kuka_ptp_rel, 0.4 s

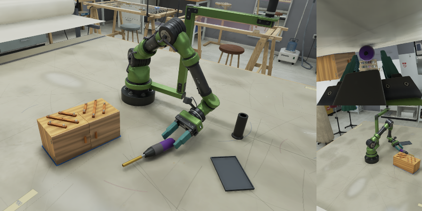R joints -58 51 28 111 -116 105 -53, 241 318 796, 84 -31 -45, 34 94 0, 55. Camera 879 607 1348, -75 -42 -51, -52 85 6

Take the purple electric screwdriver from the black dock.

PTP_REL {A1 -0.75, A2 0.67, A3 -0.45, A4 -0.28, A5 -0.79, A6 1.16, A7 0.18}
